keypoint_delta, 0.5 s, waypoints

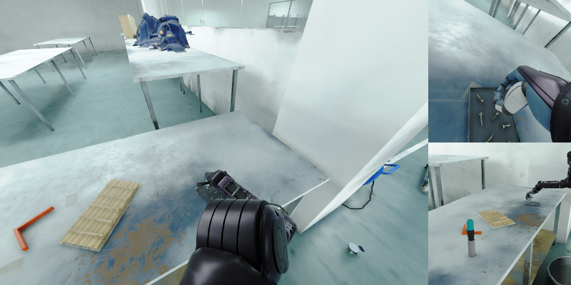R -44 679 469, -22 98 -3, -14 0 99, 0, tips 15 32 90, 16 43 92, 6 37 58, -8 34 52, -18 33 47. Base. Head -70 39. Camera 713, 0 63 78, 100 0 0

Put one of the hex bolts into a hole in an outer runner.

R499468502500500499500500499t500501499i500499499m500500501r500500500l500500500 B500500500 E500500
